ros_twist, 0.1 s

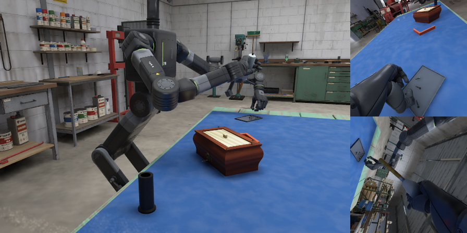R 518 17 319, 79 61 -12, -56 78 29, 0, tips 18 67 115, 21 79 126, 4 43 122, -12 59 120, -28 70 109. L 488 390 45, -26 -11 -96, -49 87 3, 8, tips 17 -31 106, 18 -64 108, 6 -43 74, -10 -41 66, -22 -39 59. Base. Camera 580 -1256 401, -34 91 -24, 94 34 -1

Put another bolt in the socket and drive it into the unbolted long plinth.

right_twist: {linear: {x: 0.000, y: 0.000, z: 0.000}, angular: {x: 0.00, y: 0.00, z: 0.00}}
right_gripper: {position: 0.000}
right_thumb: {thumb_x: 0.000, thumb_y: 0.000, thumb_z: 0.000}
right_index: {index_x: 0.000, index_y: 0.000, index_z: 0.000}
right_middle: {middle_x: 0.000, middle_y: 0.000, middle_z: 0.000}
right_ring: {ring_x: 0.000, ring_y: 0.000, ring_z: 0.000}
right_little: {little_x: 0.000, little_y: 0.000, little_z: 0.000}
left_twist: {linear: {x: 0.012, y: -0.011, z: -0.058}, angular: {x: 0.07, y: -0.06, z: -0.35}}
left_gripper: {position: 0.008}
left_thumb: {thumb_x: 0.000, thumb_y: 0.000, thumb_z: 0.000}
left_index: {index_x: 0.000, index_y: 0.000, index_z: 0.000}
left_middle: {middle_x: 0.000, middle_y: 0.000, middle_z: 0.000}
left_ring: {ring_x: 0.000, ring_y: 0.000, ring_z: 0.000}
left_little: {little_x: 0.000, little_y: 0.000, little_z: 0.000}
cmd_vel: {linear: {x: 0.000, y: 0.000}, angular: {z: 0.00}}
